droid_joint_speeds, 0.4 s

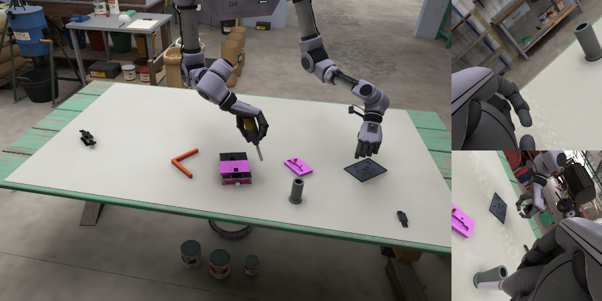R joints -3 -2 121 40 -86 -78, 438 -140 238, 40 10 -91, 16 97 18, 22, tips 15 27 124, 22 65 126, 5 63 125, -12 57 122, -31 59 109. L joints 14 12 77 49 -61 -57, 541 251 111, 12 -13 -98, -70 70 -18, 1, tips 15 -35 109, 22 -58 109, 5 -44 74, -11 -40 66, -27 -38 60. Torso joints 605. Base. Camera 1235 -599 827, -75 33 -58, 40 92 1

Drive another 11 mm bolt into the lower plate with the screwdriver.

[0.00, 0.00, 0.00, 0.00, 0.00, 0.00, 0.92, 0.000, 0.000, 0.000, 0.000, 0.000, 0.000, 0.000, 0.000, 0.000, 0.000, 0.000, 0.000, 0.000, 0.000, 0.000, 0.00, 0.00, 0.00, 0.00, 0.00, 0.00, 0.99, 0.000, 0.000, 0.000, 0.000, 0.000, 0.000, 0.000, 0.000, 0.000, 0.000, 0.000, 0.000, 0.000, 0.000, 0.000, 0.000, 0.000, 0.000, -0.191]
